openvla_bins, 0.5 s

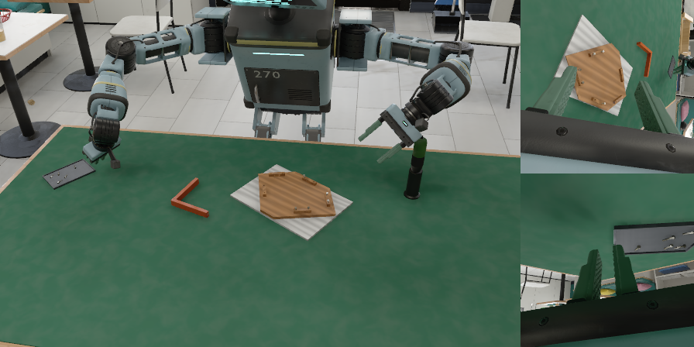R -532 -50 1690, -38 38 85, -65 55 -53, 15. L 303 -67 1388, -74 63 22, -66 -75 -7, 69. Base. Camera 1752, -4 -81 -59

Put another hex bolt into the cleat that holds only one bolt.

61 130 155 138 116 163 35 128 128 128 128 128 128 160 128 128 128
